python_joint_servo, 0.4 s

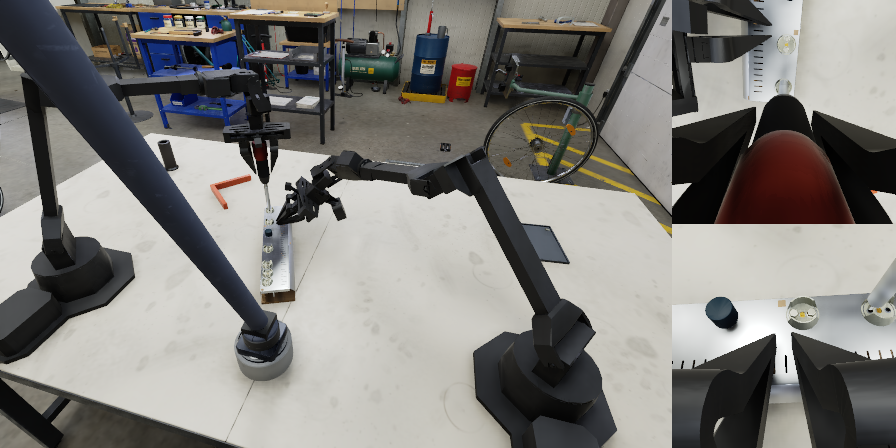R joints 53 47 62 47 55 99, 330 99 52, -27 65 -71, 92 38 0, 9. L joints 45 17 77 1 86 68, 370 152 173, -1 -2 -100, -39 92 -2, 35. Camera -310 -211 571, 77 20 -60, 26 -97 1
right.servo_j([0.931, 0.812, 1.078, 0.823, 0.968, 1.721])
right.gripper.move(0.009)
left.servo_j([0.786, 0.292, 1.349, 0.026, 1.492, 1.183])
left.gripper.move(0.035)

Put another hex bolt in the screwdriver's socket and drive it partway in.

left.servo_j([0.782, 0.292, 1.351, 0.026, 1.491, 1.180])
left.gripper.move(0.024)
